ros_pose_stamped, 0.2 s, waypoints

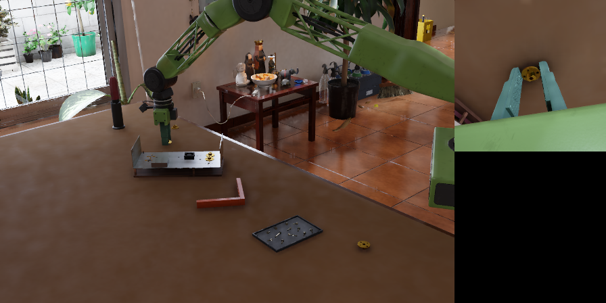R 1066 -139 -1, 0 0 -100, 23 -97 0, 30. Base. Camera 209 1467 725, 33 -86 -39, -94 -35 -4
pose: {position: {x: 1.0657, y: -0.1390, z: -0.0011}, orientation: {x: -0.993, y: -0.118, z: -0.001, w: 0.000}}
gripper: {position: 0.0296}
base: {forward: 0.0000, left: 0.0000, turn_left: 0.000}

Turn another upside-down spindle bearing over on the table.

pose: {position: {x: 1.0657, y: -0.1390, z: -0.0021}, orientation: {x: -0.993, y: -0.118, z: 0.000, w: 0.000}}
gripper: {position: 0.0426}
base: {forward: -0.0001, left: 0.0001, turn_left: 0.000}
